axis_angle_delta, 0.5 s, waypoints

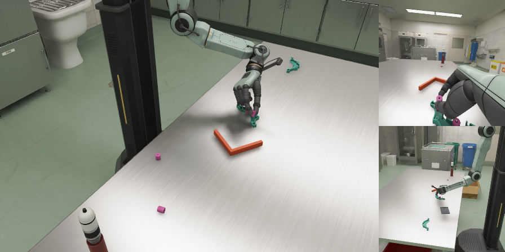R 496 -121 812, 40 -51 -76, -47 -82 31, 4, tips 20 40 148, 22 72 149, 8 54 75, -14 52 67. Base. Camera 694 -1130 1542, -33 71 -63, 91 41 -1

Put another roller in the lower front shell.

position: 0.0 0.1 -0.6; rotation: -0.82 -0.37 0.45 1.1; gripper: 0.0; thumb: 0.1 0.8 -0.2; index: 0.1 -0.7 -0.2; middle: 0.0 0.0 0.0; ring: 0.0 0.0 0.0
base: 0.0 0.0 0.0
